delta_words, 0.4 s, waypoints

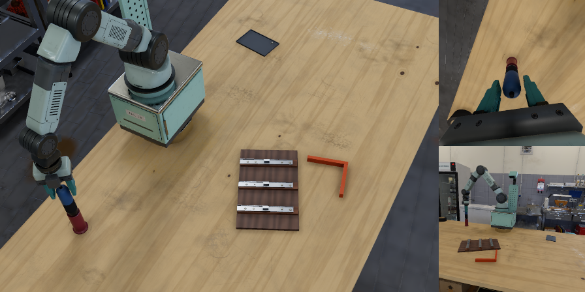R -524 1268 912, 0 100 0, 99 0 17, 48. Camera 1465, -5 77 64, 100 6 0

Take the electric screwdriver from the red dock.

R down 33 cw 1
